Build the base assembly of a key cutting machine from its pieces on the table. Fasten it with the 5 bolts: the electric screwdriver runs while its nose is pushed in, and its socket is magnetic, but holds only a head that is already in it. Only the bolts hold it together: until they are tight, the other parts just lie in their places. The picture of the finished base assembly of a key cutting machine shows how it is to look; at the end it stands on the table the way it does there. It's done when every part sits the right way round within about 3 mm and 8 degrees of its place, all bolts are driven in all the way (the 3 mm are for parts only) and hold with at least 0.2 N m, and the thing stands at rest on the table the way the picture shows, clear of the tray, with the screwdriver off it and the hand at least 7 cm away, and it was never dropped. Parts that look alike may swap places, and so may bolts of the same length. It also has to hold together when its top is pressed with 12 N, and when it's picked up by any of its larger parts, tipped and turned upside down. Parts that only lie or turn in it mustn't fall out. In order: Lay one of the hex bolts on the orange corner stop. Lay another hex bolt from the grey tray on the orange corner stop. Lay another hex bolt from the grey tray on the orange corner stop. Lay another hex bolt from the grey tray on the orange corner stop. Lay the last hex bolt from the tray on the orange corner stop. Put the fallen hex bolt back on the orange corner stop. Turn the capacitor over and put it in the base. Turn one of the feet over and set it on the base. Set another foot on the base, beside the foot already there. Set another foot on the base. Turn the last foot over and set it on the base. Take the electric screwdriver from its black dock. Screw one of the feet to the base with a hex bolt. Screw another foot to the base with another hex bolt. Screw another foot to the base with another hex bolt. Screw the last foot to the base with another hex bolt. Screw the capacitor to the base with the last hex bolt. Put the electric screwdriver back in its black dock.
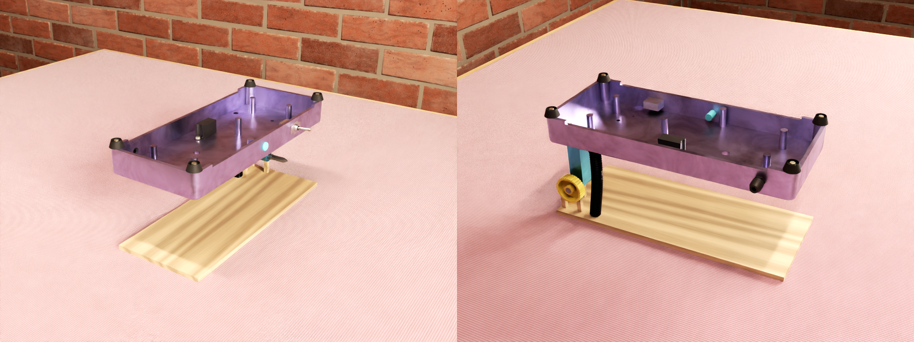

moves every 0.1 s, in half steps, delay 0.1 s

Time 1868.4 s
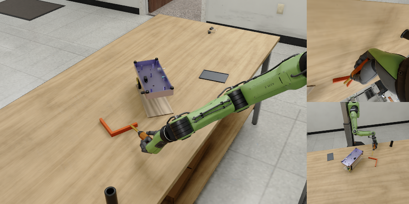C535 R485715491450528582461577450019t515531624i525563625m506567625r490543556e576681503

hold
hold
Ri498489497
hold
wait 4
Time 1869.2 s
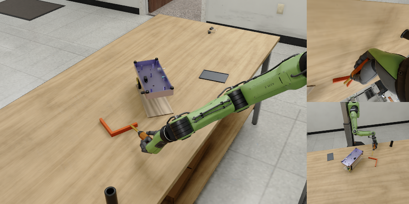C535 R485715491450528582461577450019t515531624i525563625m506567625r490543556e576681503

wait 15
Rt500526490
Ri497489496
hold
hold
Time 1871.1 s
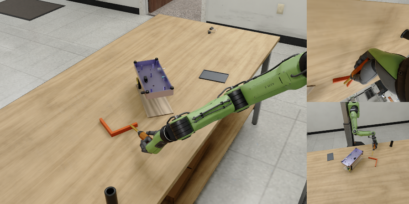C535 R485715491450528582461577450019t515531624i524563625m506567625r490543556e576681503

hold
hold
hold
hold
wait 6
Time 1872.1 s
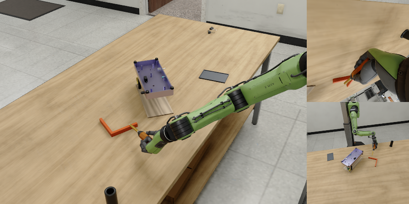C535 R485715491450528582461577450020t514531624i524563625m506567625r490543556e576681503

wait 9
Rt502527489
hold
Rt502527490
hold
hold
hold
hold
hold
hold
hold
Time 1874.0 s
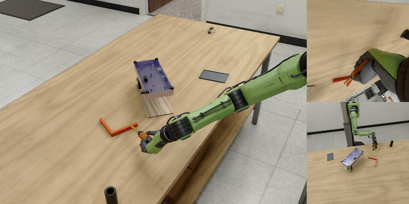C535 R485715491450528582461577450020t514531624i524563625m506567625r490543556e576681503

hold
hold
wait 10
Rt502527489
hold
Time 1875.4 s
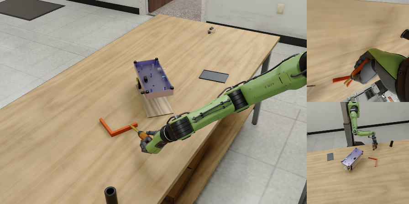C535 R485715491450528582461577450020t514531624i524563625m506567625r490543556e576681503

hold
hold
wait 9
R501496498
R501482498502502501500
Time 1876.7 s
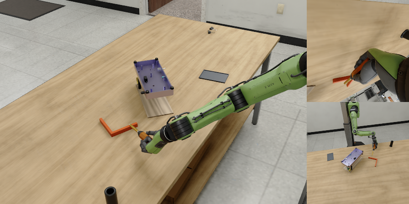C535 R485715491450528582461577450019t514531624i524563625m506567625r490543556e576681503

R498464499502506501500
R494446498503508503500
R493432497503510503500
R493420497504512501500
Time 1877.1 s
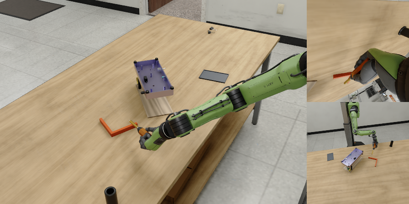C535 R485708490452526584459577452019t514531624i524563625m506567625r490543556e573679503

R494412498504512501500
R498414499504510501500
R502422501502510501500
R505432504503510499500
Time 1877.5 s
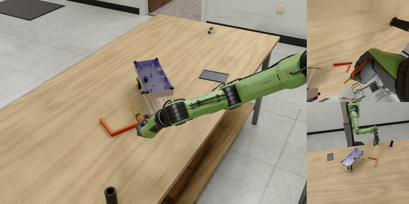C535 R484691490459524588454578457019t514531624i524563625m506567625r490543556e567674500

R505442504503508499500
R505452504500508500500
R505462504500506500500
R504476501
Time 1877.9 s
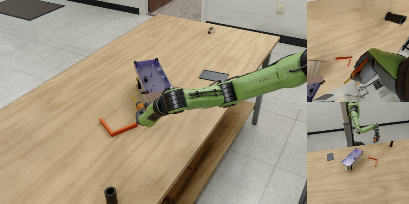C535 R484678490465524591452579461019t514531624i524563625m506567625r490543556e562670498

hold
hold
hold
hold
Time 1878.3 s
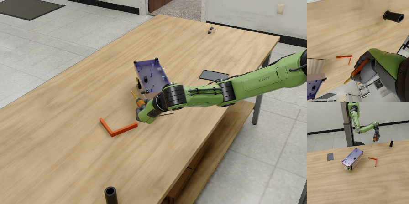C535 R485675491466523591452579462019t514531624i524563625m506567625r490543556e561669497

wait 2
Rt503527489
R501498503 B500500497
R503498510502504501500 B500500490
R505500521502508501500i498488496 B501500478
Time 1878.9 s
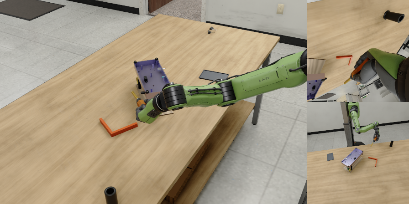C535 R485675491466523591452579462019t515531624i524563625m506567625r490543556e561669498

R506502534504510501500t501526490 B501500466
R507502543506512502500 B501500456
R511500545506514502500 B502500447
R511500538506512500500 B502500439
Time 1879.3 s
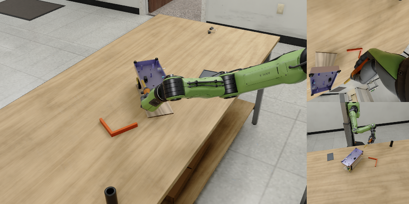C535 R491676515482520596445579473019t515531624i524563625m506567625r490543556e568667511

R512500532506510500500 B502500433
R513500528504510500500 B502500428
R512500524504508500500 B502500425
R509500516503506499500 B502500422
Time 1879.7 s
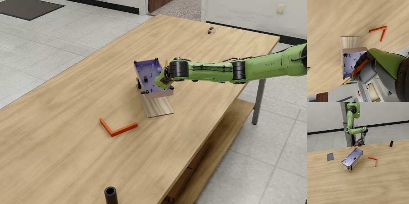C535 R512676555510516598441580493019t515531624i524563625m506567625r490543556e583665532

R507498509502504501500 B502500423
B502500424
R500498496 B502500428
R495496492498496499500 B502500434
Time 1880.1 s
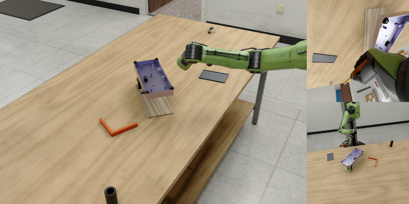C535 R543676590536514592441580511019t515531624i524563625m506567625r490543556e606664550

R488496485497494501500 B502500441
R482496480497492503500 B502500449
R479496477497490503500t500526490 B501500458
R475494476497490503500m500481491 B501500468
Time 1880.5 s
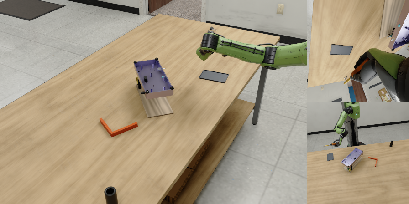C535 R568676607549516586443580518019t515531624i524563625m506567625r490543556e624665557

R471494474495488502500 B501500479
R464494472495486502500 B501500490
R466496472497488503500 B507500492
B520500483
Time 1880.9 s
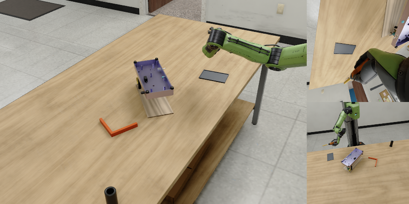C535 R572676609547521586441580513019t514531624i524563625m507567625r490543556e628668558

R504500506503504499500t502527489i498489496 B536499468
R522504521504510495500 B547498457
R530506524504512495500 B552498453
R523502513503510497500 B549498457
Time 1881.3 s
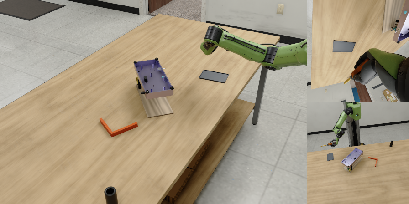C535 R574675618555520581442580519019t514531624i524563625m507567625r490543556e625668562

R509496499502502501500 B539499464
R489494489499496502500 B524499477
R472492483496488505500t503527489
R463492478496486505500
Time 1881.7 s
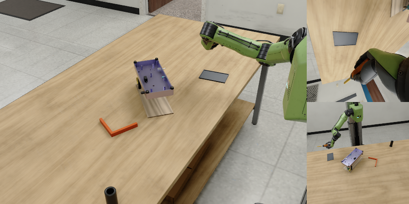C535 R577676629565519573446580527019t514531624i524563625m507567625r490543556e622667568

R467492479496488505500
R477496487499492504500
R487500495
hold
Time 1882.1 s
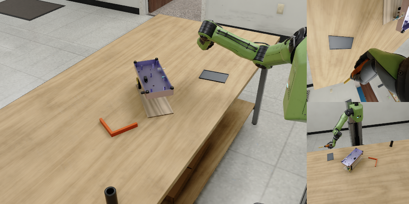C535 R570675626558523578441579520019t514531624i524563625m507567625r490543556e618669566

hold
hold
hold
R500498500
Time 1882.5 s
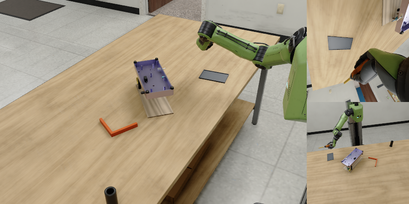C535 R570675626557523578441578520019t515531624i524563625m507567625r490543556e618669566

hold
R501498498
hold
R499498497
R491492497500502506500
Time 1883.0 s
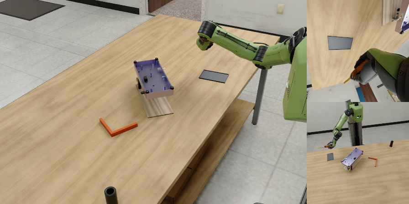C535 R570675626557523578441578520019t515531624i524563625m507567625r490543556e618669566

R479484494497506514500
R467474492495510519500
R459466489494512523500
R452456486491512529500
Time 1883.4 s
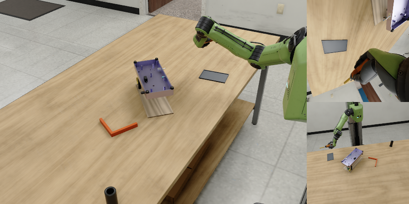C535 R564672625558533574433572521019t515531624i524563625m507567625r490543556e613669566

R445448486493512531500t503527489
R442444483492512533500
R442442478490512533500
R441440476490510533500
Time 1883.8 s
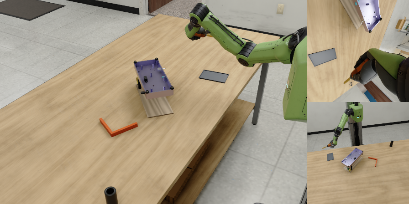C535 R552662621555551566420556523019t516531624i524563625m507567625r490543556e599664564

R439440475488510532500
R440440473488510532500
R441440469490510533500
R440446465488512532500t501527489
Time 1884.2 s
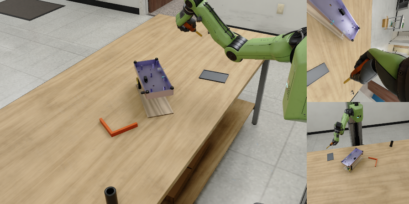C535 R538650615545569556411537526019t516531624i524563625m507567625r490543556e585656562

R437454462488512532500
R434466460486512531500
R432480458486514531500
R431494457487516529500
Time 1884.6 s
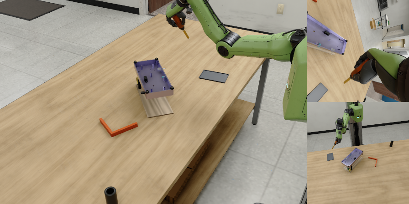C535 R524642606531584544407518532019t516531624i524563625m507567625r490543556e575649558

R431506455485516529500
R432516453483516528500i499490497
R433522451482518525500
R433530450480518525500
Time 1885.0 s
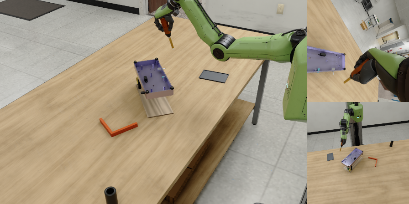C535 R508645596517594530409503542019t516531624i524563625m507567625r490543556e568649551

R435536450480518525500
R440538450481518523500
R444538449482516521500
R453530455482514519500
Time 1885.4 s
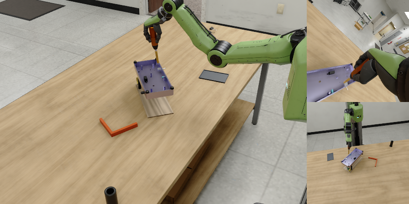C535 R494654584503599514417495555019t516531624i524563625m507567625r490543556e564652544

R462524460486514516500
R469518467487510512500
R475514476490508509500
R486506486493506506500
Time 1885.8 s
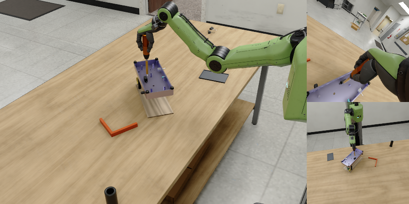C535 R485660576493600503423493563019t516531624i524563625m507567625r490543556e562656539

hold
R501496498
hold
hold
hold
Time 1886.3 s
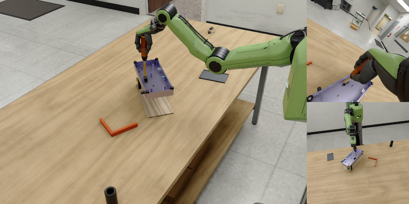C535 R484661575492600501424493564019t516531624i524563625m507567625r490543556e561656538

hold
Rt501526490i498491497m499482492
Rt500524491i498492498m499483493
Rt500523492i498493498m499484493
Rt500521492
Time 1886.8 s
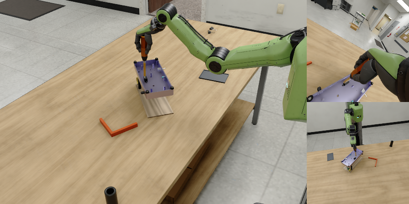C535 R484661575492600501424493564019t515530624i524563625m507567625r490543556e561656538

Rt501521493i499494498m499485494
Rt501520493
hold
Ri499495498
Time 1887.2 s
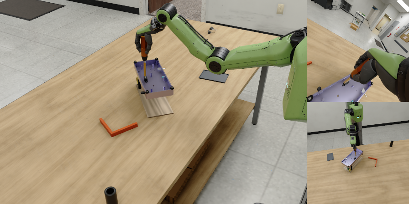C535 R484661575492600501424493564020t515530624i524563625m507567625r490543556e561656538

hold
Rt501519493
hold
Rt500519494i499495499m499486494
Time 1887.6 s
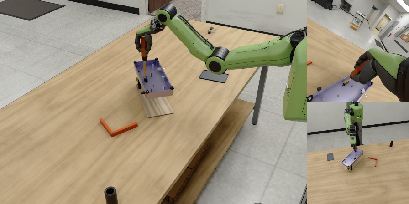C535 R484661575492600501424493564020t515530624i524563625m507567625r490543556e561656538

hold
hold
Rt501519494
hold
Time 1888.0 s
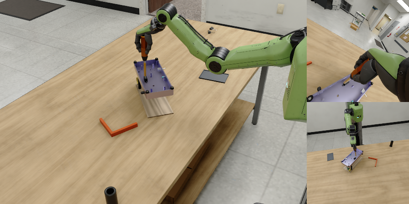C535 R484661575492600501424493564020t515530624i524563625m506567625r490543556e561656538

hold
hold
hold
hold
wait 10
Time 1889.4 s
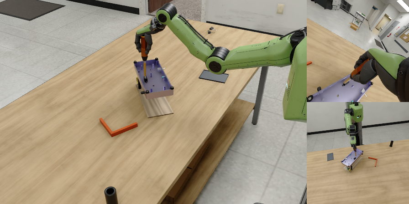C535 R484661575492600501424493564020t515530624i524563625m506567625r490543556e561656538

hold
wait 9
Rm500487495
hold
hold
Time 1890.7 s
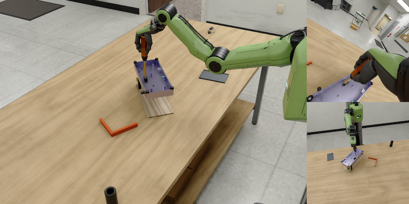C535 R484661575492600501424493564020t515530624i524563625m506567625r490543556e561656538

hold
hold
hold
hold
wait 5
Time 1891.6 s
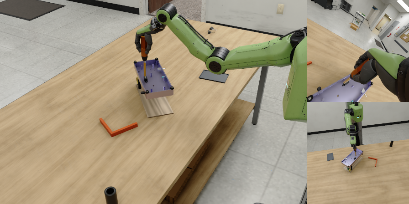C535 R484661575492600501424493564020t515530624i524563625m507567625r490543556e561656538

hold
hold
hold
hold
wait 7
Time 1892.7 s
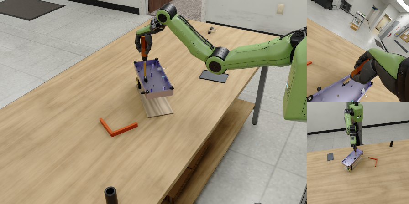C535 R484661575492600501424493564020t515530624i524563625m507567625r490543556e561656538

hold
Rt501520494
hold
Rt501520493
hold
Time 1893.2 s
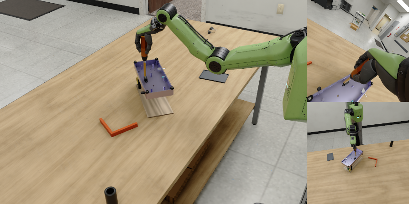C535 R484661575492600501424493564020t515530624i524563625m507567625r490543556e561656538

hold
hold
hold
hold
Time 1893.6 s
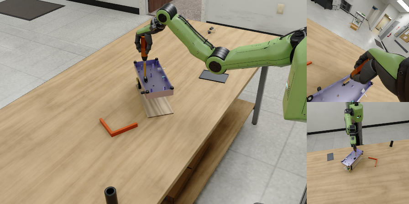C535 R484661575492600501424493564020t515530624i524563625m507567625r490543556e561656538

hold
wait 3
Rt502519493
hold
hold
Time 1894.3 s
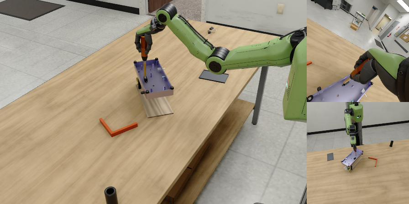C535 R484661575492600501424493564020t516530624i524563625m507567625r490543556e561656538

hold
hold
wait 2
Rt500519493
hold
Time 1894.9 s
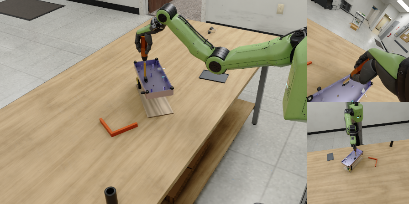C535 R484661575492600501424493564020t516530624i524563625m507567625r490543556e561656538

hold
Rt500519494
hold
hold
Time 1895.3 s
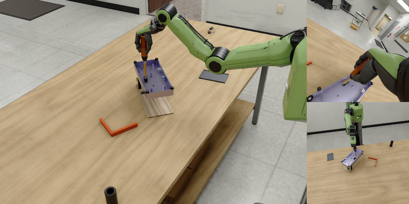C535 R484661575492600501424493564020t516530624i524563625m507567625r490543556e561656538

hold
hold
hold
hold
hold
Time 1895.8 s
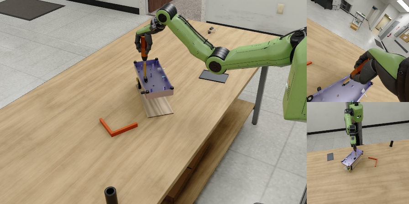C535 R484661575492600501424493564020t516530624i524563625m507567625r490543556e561656538

hold
hold
hold
hold
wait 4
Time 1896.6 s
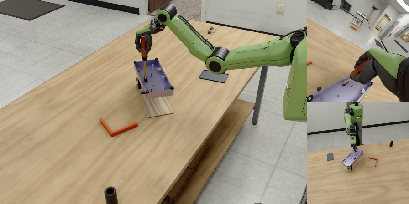C535 R484661575492600501424493564020t516530624i524563625m507567625r490543556e561656538

hold
hold
hold
hold
hold
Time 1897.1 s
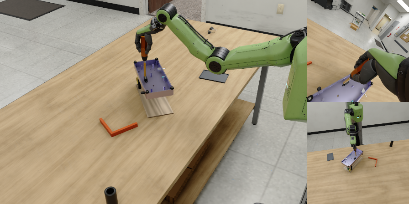C535 R484661575492600501424493564020t516530624i524563625m507567625r490543556e561656538

hold
hold
hold
hold
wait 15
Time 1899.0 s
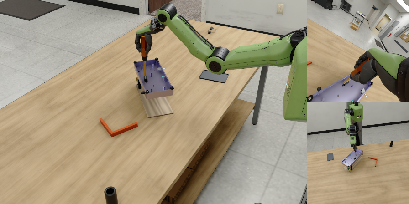C535 R484661575492600501424493564020t516530624i524563625m507567625r490543556e561656538

hold
hold
hold
hold
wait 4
